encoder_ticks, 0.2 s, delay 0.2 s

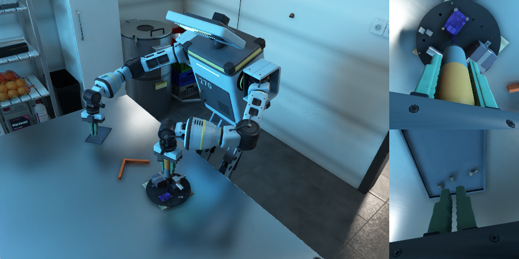R joints 88 35 -74 53 79 -69 -29, 646 -333 49, 15 14 -98, -69 73 0, 8. L joints 100 39 -80 85 80 -92 -114, 560 238 170, 0 1 -100, 35 -94 0, 34. Torso joints 448. Base. Camera 1127 1029 1113, -53 -60 -60, -77 64 5
3045,2446,1211,2648,2945,1259,1723,8,3186,2486,1138,3015,2963,1002,753,34,448,0,0,2048

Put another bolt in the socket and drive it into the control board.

3046,2445,1211,2645,2946,1259,1722,9,3180,2487,1136,3015,2959,1010,745,0,448,0,0,2048
